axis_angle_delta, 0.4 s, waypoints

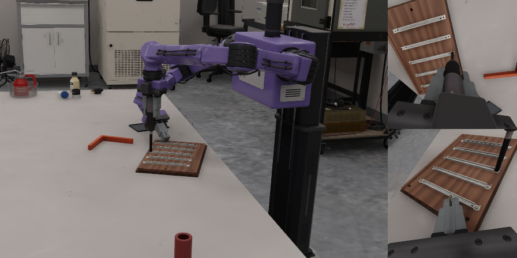R 456 -57 33, -15 83 -53, 98 17 0, 3. L 549 45 165, 0 0 -100, 59 -81 0, 32. Base. Camera 1130 1771 667, -38 -88 -29, -92 39 4

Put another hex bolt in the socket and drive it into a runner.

right position: 0.1 0.0 -0.1; rotation: -0.96 -0.12 0.25 0.1; gripper: 0.6
left position: -0.1 -0.3 1.7; rotation: -0.28 0.26 0.92 0.7; gripper: 2.2
base: 0.0 0.0 0.0
